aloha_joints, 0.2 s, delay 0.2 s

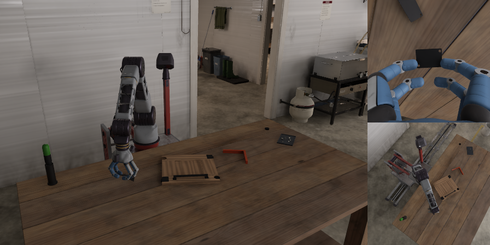R joints 33 27 100 -2 47 -66, 799 -318 80, 5 -8 -100, 81 58 0, 39, tips 18 -26 131, 18 28 132, -18 17 127, -18 -17 128. Torso joints 250. Base. Camera 2031 -683 881, -81 45 -38, 49 87 0
[0.572, 0.478, 1.754, -0.043, 0.817, -1.158, 0.31, 0.018, -0.026, 0.131, 0.018, 0.028, 0.132, -0.018, 0.017, 0.127, -0.018, -0.017, 0.128, 0.250, 0.000, 0.000, 0.000]

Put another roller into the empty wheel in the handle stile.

[0.419, 0.472, 1.746, 0.003, 0.899, -1.436, 0.19, 0.018, -0.020, 0.128, 0.018, 0.016, 0.127, -0.018, 0.017, 0.127, -0.018, -0.017, 0.127, 0.250, 0.000, 0.000, 0.000]
